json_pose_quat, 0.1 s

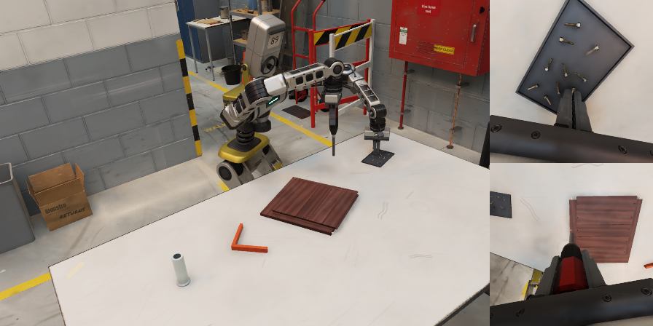R 464 -117 323, 0 0 -100, 28 -96 0, 32. L 513 248 15, 0 2 -100, -96 -27 0, 2. Base. Camera 1095 -1466 982, -55 68 -49, 81 58 -11
{"right": {"position": [0.464, -0.117, 0.323], "rotation": [0.000, 0.990, 0.140, 0.000], "gripper": 0.032}, "left": {"position": [0.513, 0.248, 0.015], "rotation": [0.008, -0.798, 0.602, 0.009], "gripper": 0.002}, "base": [0.000, 0.000, 0.000]}

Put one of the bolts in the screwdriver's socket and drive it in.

{"right": {"position": [0.464, -0.116, 0.324], "gripper": 0.000}, "left": {"position": [0.512, 0.247, 0.021], "rotation": [0.004, -0.798, 0.602, 0.007], "gripper": 0.000}}
